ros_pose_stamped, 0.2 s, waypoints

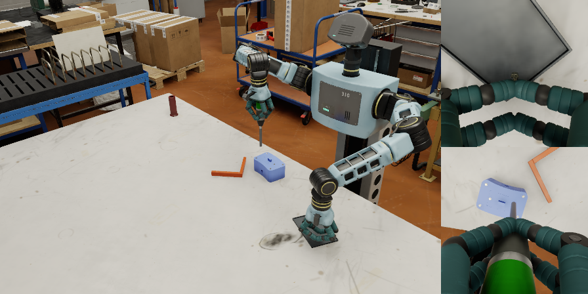R 418 -144 263, -3 0 -100, 17 -99 -1, 0, tips 20 -4 125, 19 6 126, -19 9 128, -19 -15 130. L 576 285 26, 3 1 -100, -39 92 0, 0, tips 19 5 109, 19 -4 109, -19 -5 109, -19 5 108. Base. Camera 1352 833 929, -52 -69 -51, -78 63 -6
right_pose: {position: {x: 0.4182, y: -0.1440, z: 0.2628}, orientation: {x: -0.996, y: -0.084, z: 0.016, w: 0.002}}
right_gripper: {position: 0.0000}
right_thumb: {thumb_x: 0.0203, thumb_y: -0.0043, thumb_z: 0.1252}
right_index: {index_x: 0.0186, index_y: 0.0058, index_z: 0.1263}
right_middle: {middle_x: -0.0186, middle_y: 0.0092, middle_z: 0.1278}
right_ring: {ring_x: -0.0186, ring_y: -0.0150, ring_z: 0.1296}
left_pose: {position: {x: 0.5756, y: 0.2849, z: 0.0258}, orientation: {x: -0.199, y: 0.980, z: 0.003, w: 0.018}}
left_gripper: {position: 0.0000}
left_thumb: {thumb_x: 0.0186, thumb_y: 0.0048, thumb_z: 0.1086}
left_index: {index_x: 0.0186, index_y: -0.0043, index_z: 0.1085}
left_middle: {middle_x: -0.0186, middle_y: -0.0052, middle_z: 0.1088}
left_ring: {ring_x: -0.0186, ring_y: 0.0055, ring_z: 0.1084}
base: {forward: 0.0000, left: 0.0000, turn_left: 0.000}

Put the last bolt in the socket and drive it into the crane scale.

right_pose: {position: {x: 0.4180, y: -0.1434, z: 0.2642}, orientation: {x: -0.996, y: -0.086, z: 0.019, w: 0.002}}
right_thumb: {thumb_x: 0.0181, thumb_y: 0.0096, thumb_z: 0.1166}
right_index: {index_x: 0.0186, index_y: -0.0217, index_z: 0.1066}
right_middle: {middle_x: -0.0186, middle_y: -0.0218, middle_z: 0.1053}
right_ring: {ring_x: -0.0186, ring_y: 0.0221, ring_z: 0.1040}
left_pose: {position: {x: 0.5692, y: 0.2733, z: 0.0286}, orientation: {x: 0.167, y: 0.985, z: -0.003, w: 0.031}}
left_thumb: {thumb_x: 0.0186, thumb_y: -0.0011, thumb_z: 0.1037}
left_index: {index_x: 0.0186, index_y: 0.0034, index_z: 0.1027}
left_middle: {middle_x: -0.0186, middle_y: 0.0036, middle_z: 0.1019}
left_ring: {ring_x: -0.0186, ring_y: -0.0034, ring_z: 0.1015}
base: {forward: 0.0001, left: 0.0005, turn_left: 0.000}
